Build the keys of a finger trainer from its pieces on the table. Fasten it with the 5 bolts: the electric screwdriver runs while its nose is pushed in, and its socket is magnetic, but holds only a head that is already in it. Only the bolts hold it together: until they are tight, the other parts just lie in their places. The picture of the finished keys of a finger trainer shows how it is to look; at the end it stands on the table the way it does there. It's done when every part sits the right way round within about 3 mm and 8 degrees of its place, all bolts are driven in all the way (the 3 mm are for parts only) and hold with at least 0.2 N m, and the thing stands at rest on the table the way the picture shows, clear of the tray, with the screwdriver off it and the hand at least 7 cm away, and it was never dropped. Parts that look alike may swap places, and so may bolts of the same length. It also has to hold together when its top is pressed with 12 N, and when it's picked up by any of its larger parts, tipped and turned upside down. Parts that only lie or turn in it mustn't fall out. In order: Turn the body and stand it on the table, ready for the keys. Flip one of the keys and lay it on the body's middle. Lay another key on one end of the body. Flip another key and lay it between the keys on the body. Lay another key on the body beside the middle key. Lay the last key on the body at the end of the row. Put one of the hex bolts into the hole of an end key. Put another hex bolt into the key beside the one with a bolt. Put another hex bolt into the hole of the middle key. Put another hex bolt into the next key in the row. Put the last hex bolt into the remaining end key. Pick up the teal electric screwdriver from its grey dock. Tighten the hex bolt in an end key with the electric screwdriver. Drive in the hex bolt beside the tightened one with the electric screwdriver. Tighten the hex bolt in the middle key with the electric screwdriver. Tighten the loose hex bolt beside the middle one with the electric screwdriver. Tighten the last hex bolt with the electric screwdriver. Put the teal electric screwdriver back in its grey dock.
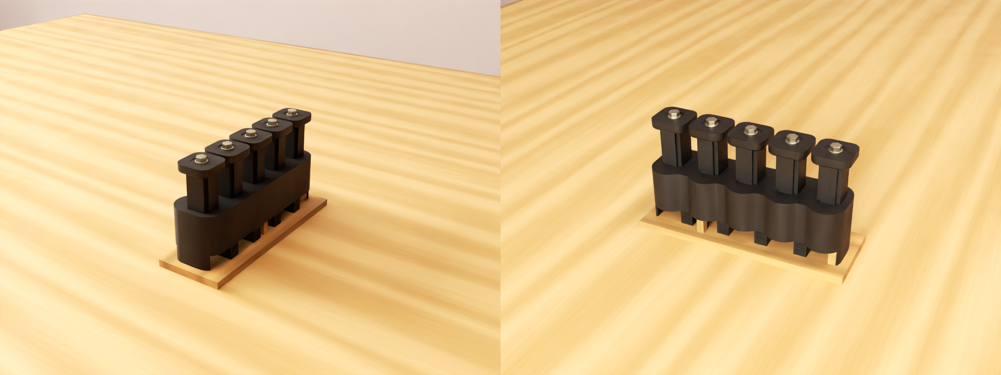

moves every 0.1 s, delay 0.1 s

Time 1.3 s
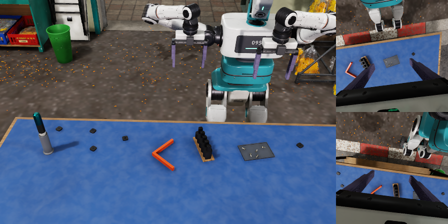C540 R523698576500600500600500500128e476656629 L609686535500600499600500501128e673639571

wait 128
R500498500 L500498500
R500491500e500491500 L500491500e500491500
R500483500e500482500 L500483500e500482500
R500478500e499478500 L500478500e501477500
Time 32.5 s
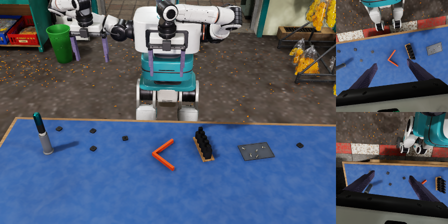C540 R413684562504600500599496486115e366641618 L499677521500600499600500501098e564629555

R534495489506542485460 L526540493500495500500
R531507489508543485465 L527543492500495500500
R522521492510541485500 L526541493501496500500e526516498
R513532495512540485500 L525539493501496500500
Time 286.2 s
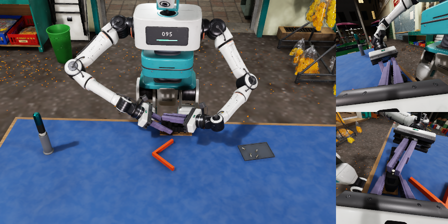C540 R504766538584555501501500400041e386703572 L494747539409519536537500593008e597721576

L502503500500504499500
L502503499500501499500
L502503499499497499500
L502503499499496499500
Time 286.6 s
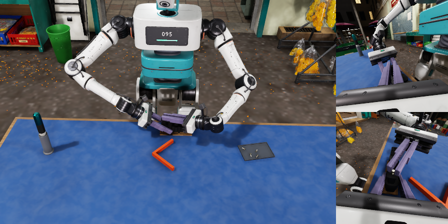C540 R504766538584555501501500400041e386703572 L494747539410518539539500592008e595720574

L502503498
L502503498500502498500
L502503498500504498500
hold
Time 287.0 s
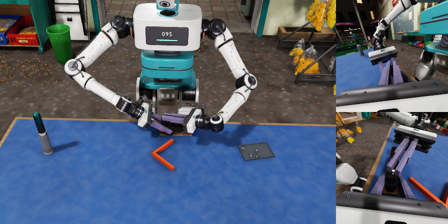C540 R504766538584555501501500400041e386703572 L494747539410519539539500592008e596721575

L501503497499498499500
L501503497499495499500
hold
L500503498500500499500
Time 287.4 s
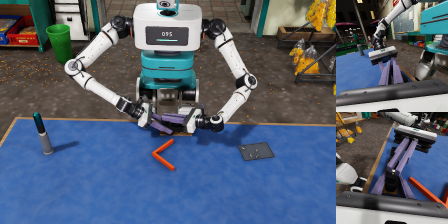C540 R504766538584555501501500400041e386703572 L494747539409519537537500593008e596721575

L501503499500503499500
L501502499
L501502499499499499500
L501503499499497499500
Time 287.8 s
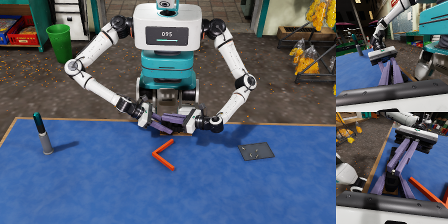C540 R504766538584555501501500400041e386703572 L494747539410519539540500592008e595720574

L502503500500497499500
L502503499500499499500
L503503500500503499500
hold
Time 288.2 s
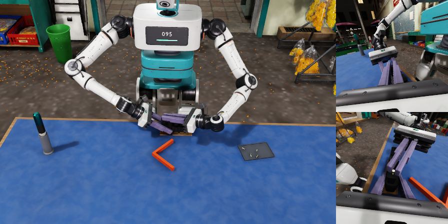C540 R504766538584555501501500400041e386703572 L494747539409518537538500592008e597721575

L503503499
L502503497499498499500
L501503497499496499500
L501503498500498498500
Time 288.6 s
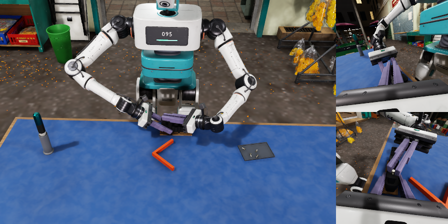C540 R504766538584555501501500400041e386703572 L494747539409518538538500592008e596721575

L503503497500502498500
L503503497499503499500
L503503497499501499500
hold
